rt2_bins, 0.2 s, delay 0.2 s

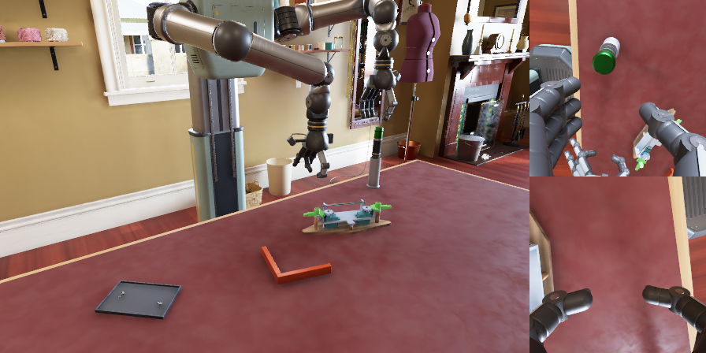R 461 75 871, 2 -4 -100, -98 21 -3, 44, tips 0 -32 129, 23 102 129, 0 30 130, -23 97 134. L 481 336 1040, 0 0 -100, 100 0 0, 59, tips 0 32 148, 23 -45 149, 0 -46 150, -23 -45 149. Base. Camera 1253 -618 1256, -79 50 -35, 54 84 -2

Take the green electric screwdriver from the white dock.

0 128 128 128 128 128 128 165 128 128 128 128 128 128 128 128 128 128 128 128 124 135 126 128 128 128 133 128 126 128 128 144 128 128 145 128 128 144 128 128 128 128
